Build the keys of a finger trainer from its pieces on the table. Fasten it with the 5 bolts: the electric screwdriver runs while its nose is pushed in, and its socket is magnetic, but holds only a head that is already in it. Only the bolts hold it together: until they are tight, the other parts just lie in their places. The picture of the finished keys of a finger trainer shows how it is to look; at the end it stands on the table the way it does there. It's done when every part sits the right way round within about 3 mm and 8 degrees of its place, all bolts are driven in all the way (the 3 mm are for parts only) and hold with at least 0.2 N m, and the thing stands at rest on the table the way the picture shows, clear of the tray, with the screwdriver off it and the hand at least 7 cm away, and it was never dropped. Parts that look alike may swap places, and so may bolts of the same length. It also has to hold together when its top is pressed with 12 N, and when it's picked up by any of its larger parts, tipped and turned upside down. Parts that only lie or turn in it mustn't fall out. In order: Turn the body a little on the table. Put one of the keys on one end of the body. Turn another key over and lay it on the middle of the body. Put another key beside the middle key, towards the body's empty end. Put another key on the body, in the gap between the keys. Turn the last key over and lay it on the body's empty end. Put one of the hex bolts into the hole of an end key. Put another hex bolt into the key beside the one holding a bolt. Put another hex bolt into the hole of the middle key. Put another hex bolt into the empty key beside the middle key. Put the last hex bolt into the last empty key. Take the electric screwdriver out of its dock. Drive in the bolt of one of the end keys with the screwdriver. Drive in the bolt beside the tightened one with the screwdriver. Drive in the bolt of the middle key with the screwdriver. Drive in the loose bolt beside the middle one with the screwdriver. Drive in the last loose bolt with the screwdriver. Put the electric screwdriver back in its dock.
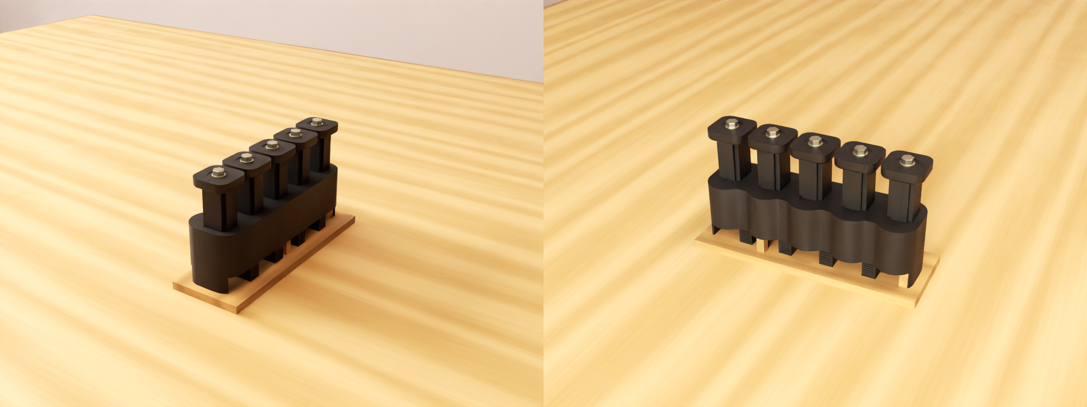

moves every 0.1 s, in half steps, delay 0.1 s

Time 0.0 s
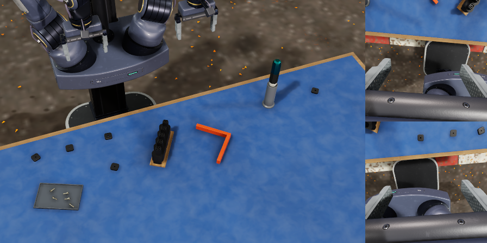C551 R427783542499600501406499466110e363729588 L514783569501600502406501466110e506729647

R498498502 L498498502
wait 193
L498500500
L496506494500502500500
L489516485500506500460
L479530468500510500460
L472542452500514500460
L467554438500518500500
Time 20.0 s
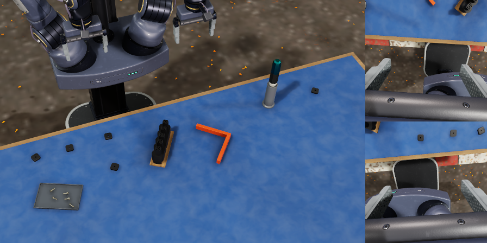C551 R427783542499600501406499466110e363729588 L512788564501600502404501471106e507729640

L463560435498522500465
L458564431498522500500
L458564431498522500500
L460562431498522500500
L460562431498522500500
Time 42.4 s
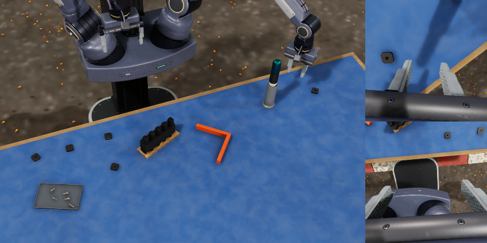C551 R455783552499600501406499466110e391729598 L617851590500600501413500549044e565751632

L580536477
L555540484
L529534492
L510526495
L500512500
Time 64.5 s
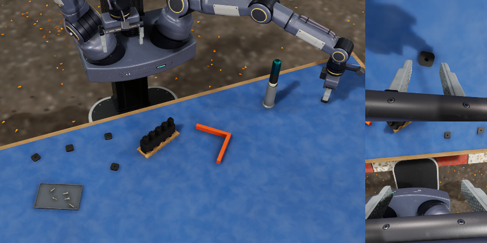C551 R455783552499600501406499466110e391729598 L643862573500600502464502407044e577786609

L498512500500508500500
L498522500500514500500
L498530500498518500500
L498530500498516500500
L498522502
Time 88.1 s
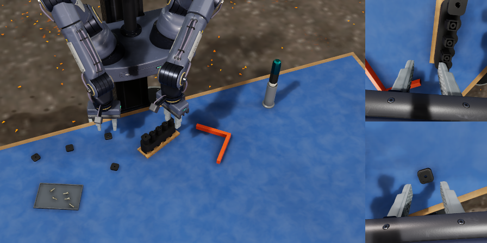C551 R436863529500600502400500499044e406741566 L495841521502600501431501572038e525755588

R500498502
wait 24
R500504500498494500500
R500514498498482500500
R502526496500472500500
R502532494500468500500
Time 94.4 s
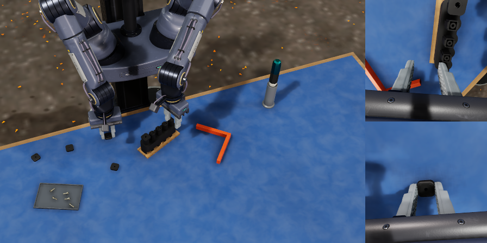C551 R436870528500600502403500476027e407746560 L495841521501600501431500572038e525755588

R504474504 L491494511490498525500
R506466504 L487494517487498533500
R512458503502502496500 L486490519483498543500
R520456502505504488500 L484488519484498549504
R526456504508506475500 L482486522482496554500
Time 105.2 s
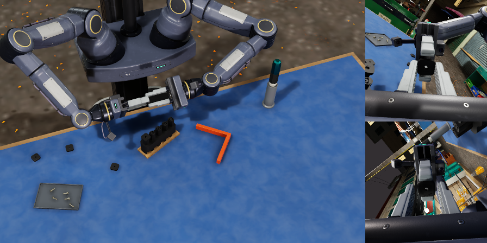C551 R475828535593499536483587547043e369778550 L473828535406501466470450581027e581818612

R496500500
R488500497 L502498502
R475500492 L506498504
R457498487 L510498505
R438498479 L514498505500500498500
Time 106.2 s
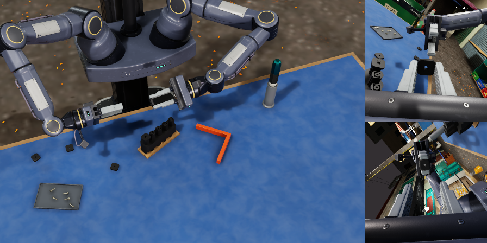C551 R448828525594499535483587547043e361777556 L477829532408519467462452579027e580801610

R445498484 L499514482516500445500
R463498491 L499512482515500441500
R479500494 L501512484515500441500
L503512484517500438500
L505512484517500442500
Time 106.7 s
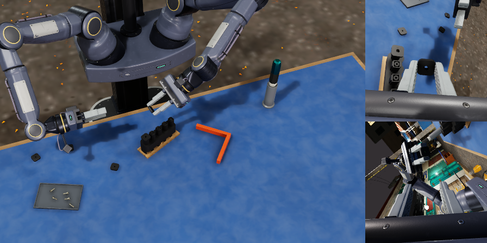C551 R439828522593499536483587547043e359778557 L477833528427562472442465574027e564768604

L507512485517502442500
L507516487517502440500
L507518489517502438500
L507520491517502440500
L510522495517502440500
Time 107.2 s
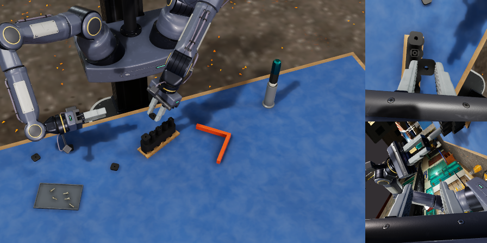C551 R439829522593499536483587547043e359778557 L479837523474596487430491571027e529749595

L512522497518502444500
L510522501516502451500
L508524503513502459500
L506524504510502471500
L504522504507502483500
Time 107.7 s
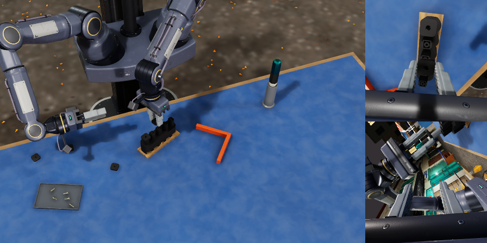C551 R439829522593499536483587547043e359778557 L481843522514599499431510572027e509753587

L502518502504500494500
L500514502
L500508502
L502504504
hold
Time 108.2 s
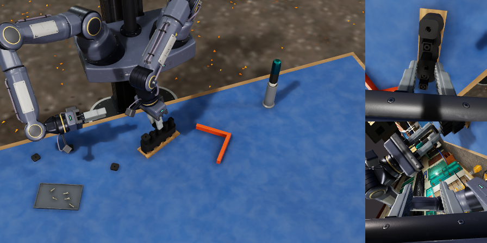C551 R439828522593499536483587547043e359778557 L481846522517599500431511572027e507755585

hold
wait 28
L500500502
L502504502502500498500
L502508502504500494500
L502510502505500494500
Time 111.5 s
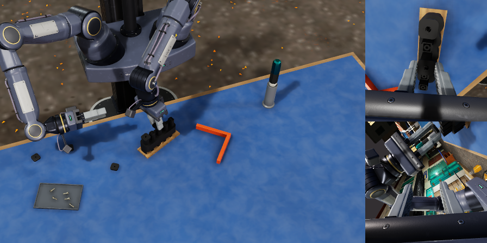C551 R439828522593499536483587547043e359778557 L482847522517598501431511572027e507756585

L502510502
L504510502
L504508504
L502506504
L500504502
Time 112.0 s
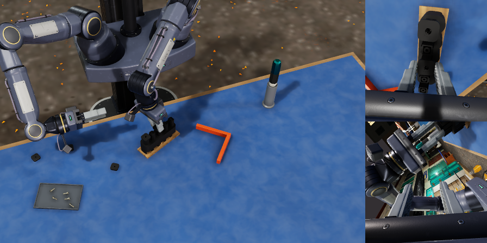C551 R439828522593499536483587547043e359778557 L482849522520598503432511572027e505758583

L500504502
L500504502
L500498502
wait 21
L502498502
L504498504500500498500
L506498504
L508500503
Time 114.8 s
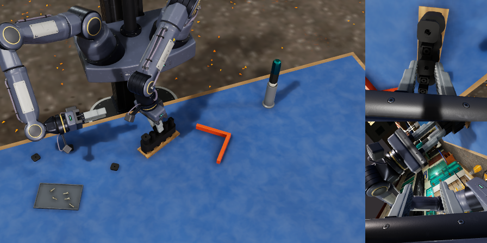C551 R439828522593499536483587547043e359778557 L482850522520598503432511572027e505758583

L508500501
L508500501500498502500
L506500502500498506500
L506502502501500512500
L504504504499500516500
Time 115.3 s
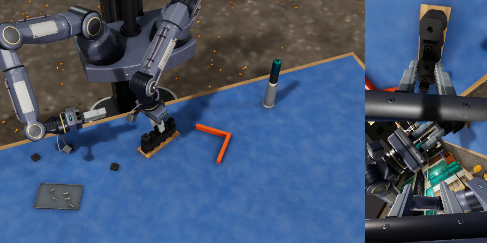C551 R439829522593499536483587547043e359778557 L483850522517598504431509572027e508758583

L504504504499500516500
L504504504499500514500
L504504504501500508500
hold
L502502506
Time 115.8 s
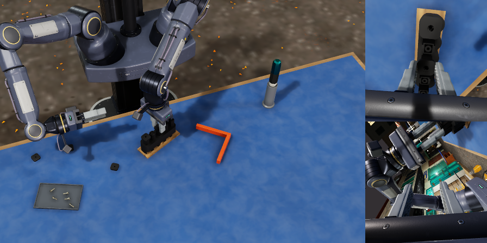C551 R439828522593499536483587547043e359778557 L483850522505600504430501572027e513758583

L504502504
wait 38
L504502504500500500514
L504502504500500500511
hold
hold
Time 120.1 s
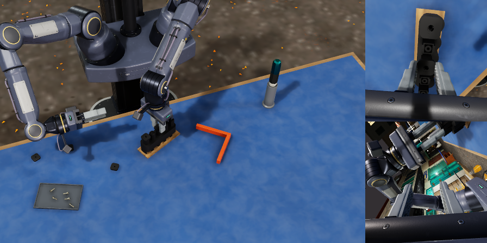C551 R439828522593499536483587547043e359778557 L483850523505600504430501572029e513757583

hold
R502500500498500504500 L498484502
R504504498499500508500 L500464502
R505510492497500518500 L500450502
R509518487496500530504 L502452502
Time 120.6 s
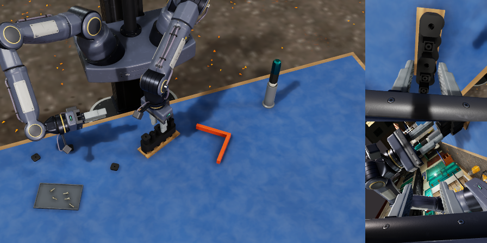C551 R440829521593503536480586547043e361776557 L483846523506600504430501572038e513755585

R512526481493502543500 L500466502
R514532475492502551500 L500484502
R512532471490504555500
R512532469490506555500
R510532471491506557500
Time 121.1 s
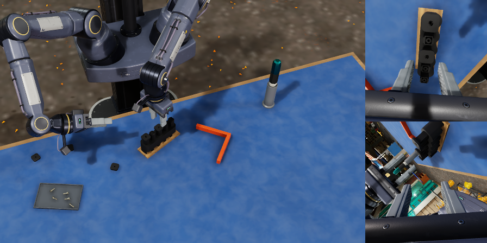C551 R442837514585542533447573542047e372764556 L483841522506600504430501572038e513754586

R508532471491508557500
R508530471488508555503
R506530469488508555500
R506530469486510555500
R504530470484512555500
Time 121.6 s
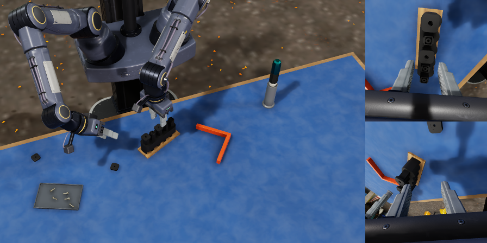C551 R443845507559577524422547542047e384757555 L483841522506600504430501572038e513754586

R504530470484512555494
R502530470484512553500
R502528472484510549500
R504528474485510543500
R504530478489508533500
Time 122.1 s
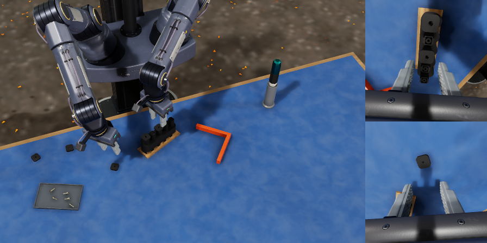C551 R443854497514599507412510547044e408752553 L483841522506600504430501572038e513754586

R505532482492504523500
R503532488495502512500
R504526494
R502518498
R502512502
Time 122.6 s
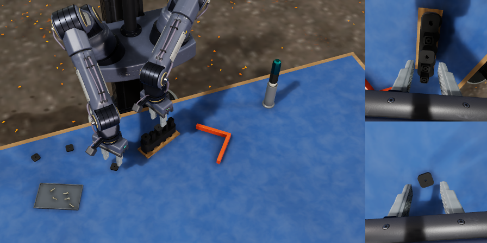C551 R444862493500600501413500549044e416756550 L483841522506600504430501572038e513754586

hold
hold
R500498502
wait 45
R500500502
R500508504500488500500
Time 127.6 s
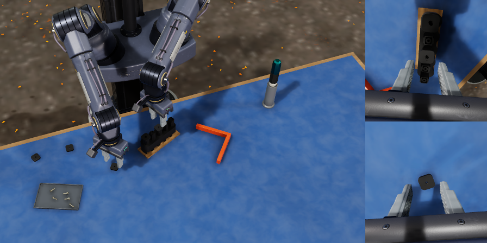C551 R444863493500600501413500549044e416757550 L483841522506600504430501572038e513754586

R500518506500474500500
R500528506500464500500
R502532504500464500500
R502526504500476500500
R500518502
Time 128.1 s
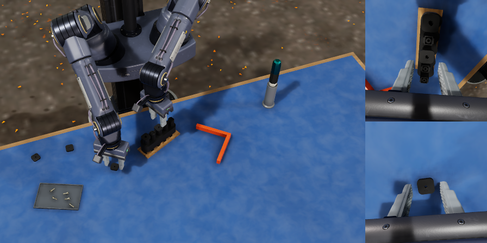C551 R444869494500600502404500527044e415759547 L483841522506600504430501572038e513754586

hold
hold
R502498502
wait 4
R500498502500500500460
R500498502500500500460
R500498502500500500460
hold
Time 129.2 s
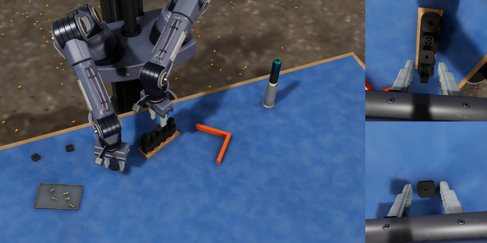C551 R444871494500600502403500525043e415761546 L483841522506600504430501572038e513754586

R500498502500500500463
hold
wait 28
L502498504
R500494502 L509496507
R500488502 L517494513
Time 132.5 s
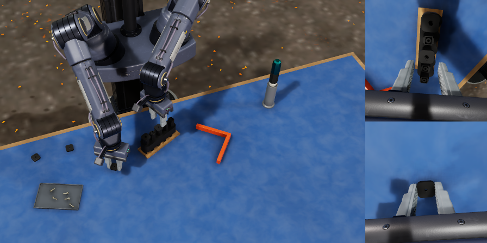C551 R444871494500600502403500525027e415761546 L483841523506600504430501572038e513754586

R502476502 L536492523
R502466504 L555490534
R504456504498494502500 L574486546
R504452506498488502500e489482513 L581484554
R509448507498478500500 L589482557
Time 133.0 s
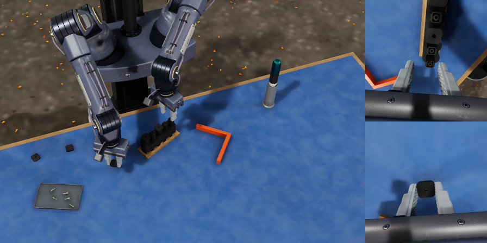C551 R444865494500600501403500524027e415758549 L494839529505600504430501572038e521749593

R509448509498466500500 L587482555
R513448511498452500500 L589482555
R515450515498444500500 L587484555
R517454517496440502500 L576486548
R522458520496440502500 L561488539
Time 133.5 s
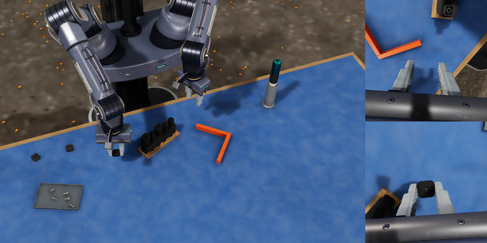C551 R448851496500600499401499485027e410751555 L519834544505600504430501572038e535740611

R530464524496440502500 L542492527
R532470525498440502500 L528494518
R534476529496440502500 L515496509
R535480531496440502500 L504498504
R537482533496440504500
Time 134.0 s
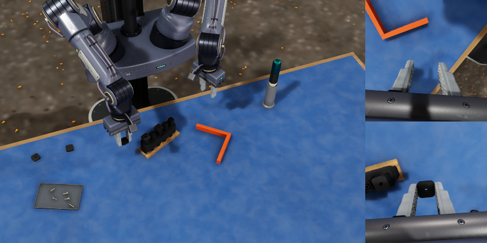C551 R456843502499600496424496436027e409747558 L527833549505600504430501572038e537738615

R539484531496440504500
R539488533496440504500
R539490533498440504500
R539492533496440504500
R539492533496440504500
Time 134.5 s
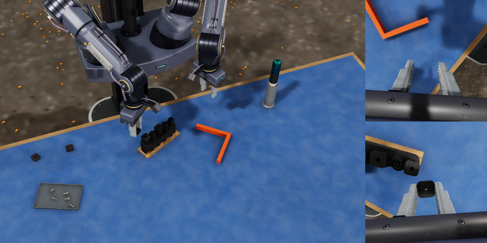C551 R467839510498600492468492405027e411746560 L527833549505600504430501572038e537738615

R541490535496440506500
R539490535496440506500
R539492533496440506500
R539492533496440506500
R539492533496442506500e513508491
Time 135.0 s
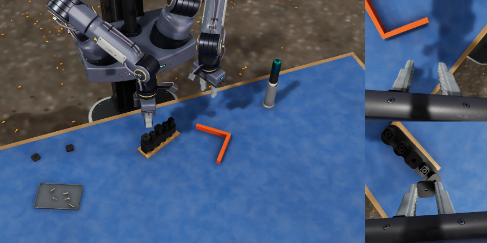C551 R476838518498599489518489402027e413746560 L527833549505600504430501572038e537738615

R537492533497442508500
R537496531497446508500
R536504529496454506500
R526520524498466504500
R515536517500478502500
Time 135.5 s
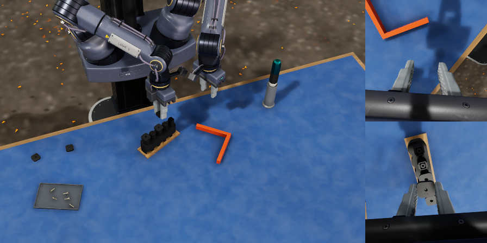C551 R486837526498599485563490423027e418747558 L527833549505600504430501572038e537738615

R507540507500490500500
R502536504
R500524502
R498514502
hold
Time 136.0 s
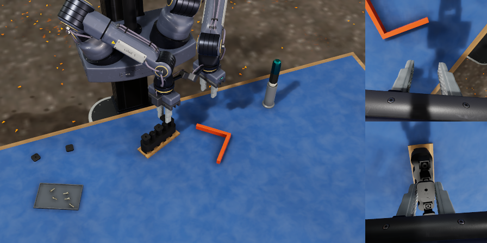C551 R489846528499599485570490430027e421750556 L527833549505600504430501572038e537738615

hold
hold
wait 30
R500502502
R500508502
R500510502
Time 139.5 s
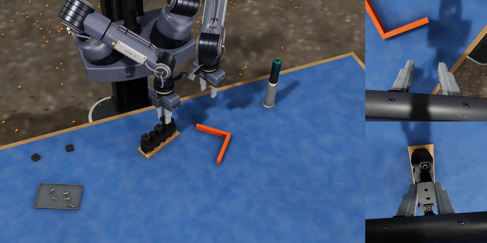C551 R489847528499599485570490429027e421751555 L527833549505600504430501572038e537738615

R500510502
R500510502
R500510500
R500508500
R498506502
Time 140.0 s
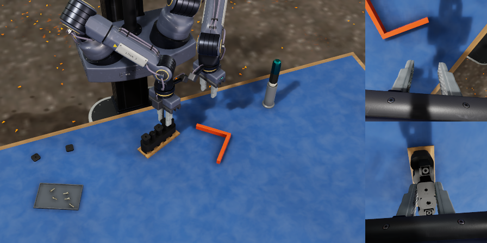C551 R489850528499599485570490429027e423752554 L527833549505600504430501572038e537738615

R498504502
R498502502
R498504502
R498504502
R498498502
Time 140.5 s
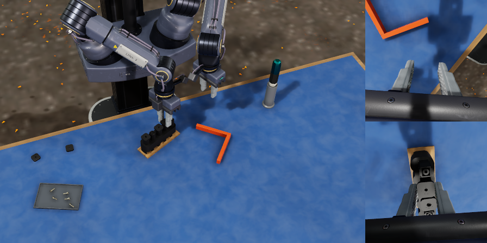C551 R489851528499599485570490429027e423752554 L527833549505600504430501572038e537738615

hold
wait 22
R500498500498502502500
hold
R500498498
R498500496
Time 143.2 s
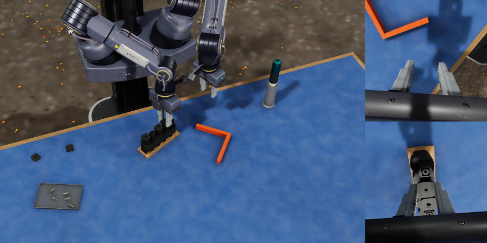C551 R489851528498599484570490429027e424752554 L527833549505600504430501572038e537738615

R498500494
R500498496502502500500
R500498496506502500500
R498500498512500501500
R498502498516500501500
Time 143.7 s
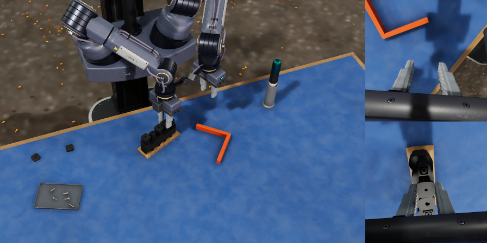C551 R489851527498599488569493428027e423753553 L527833549505600504430501572038e537738615

R498502500518500501500
R498502502514500499500
hold
R496500504
hold
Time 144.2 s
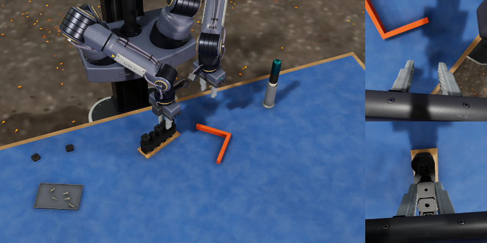C551 R489851527498600499569501428027e422757550 L527833549505600504430501572038e537738615

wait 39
R498502502500500500515
R498502502500500500511
hold
R498500502
hold
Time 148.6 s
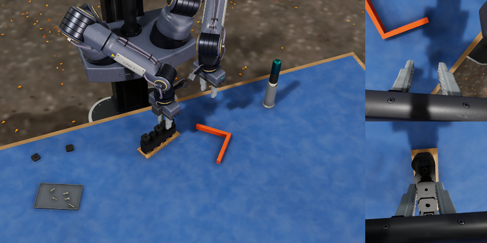C551 R489852527498600499569500428038e422757550 L527833549505600504430501572038e537738615

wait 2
R500496502
R498490502
R494478500
R490468499500500500506
R478466498500504500500
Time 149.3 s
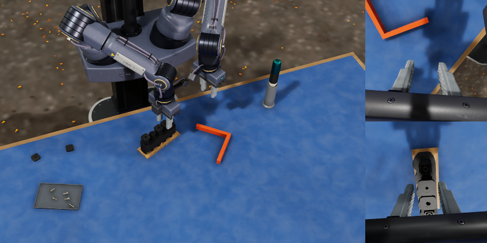C551 R488850527498600499569501428038e421756551 L527833549505600504430501572038e537738615

R462468497500508500500
R451476494500518500500
R447484492500530500500
R445490492500542500500
R443492493502552500500
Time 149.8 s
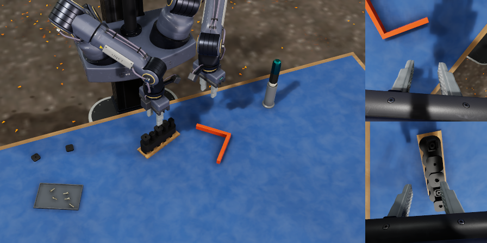C551 R479843525498600499560500420044e414751555 L527833549505600504430501572038e537738615

R443494493502556500500
R443498493500558500500
R443500493500558500500
R445502494500558500500
R445502494500558500500
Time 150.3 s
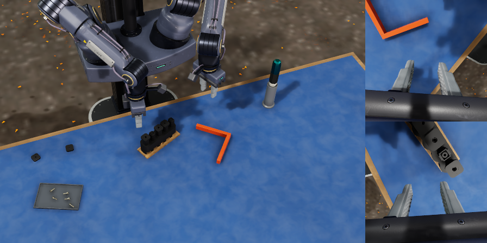C551 R464842523498600500514501401044e406745560 L527833549505600504430501572038e537738615

R443502495500558500500
R443504495500556500500
R443506493500558502500
R445506492500558502500
R445508492500558500500
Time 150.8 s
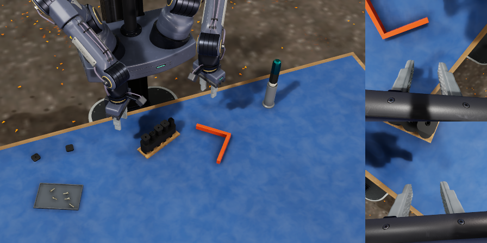C551 R448844520498600501457500410044e400741566 L527833549505600504430501572038e537738615

R445506494500556500500
R445508494500556500500
R445508494500558500500
R445508492500558500500
R443510493500558500500
